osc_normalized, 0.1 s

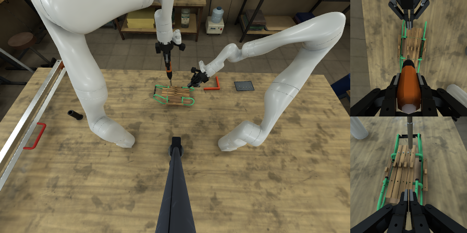R 454 -89 125, -13 66 -74, 99 8 -10, 2. L 454 62 302, -5 -4 -100, -100 -8 5, 33. Camera -101 2 803, 41 1 -91, 3 -100 0

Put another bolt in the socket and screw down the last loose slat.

[-0.019, 0.098, -0.012, 0.020, 0.014, 0.012, 0.85, -0.002, 0.022, -0.023, 0.020, -0.022, -0.029, 0.46]
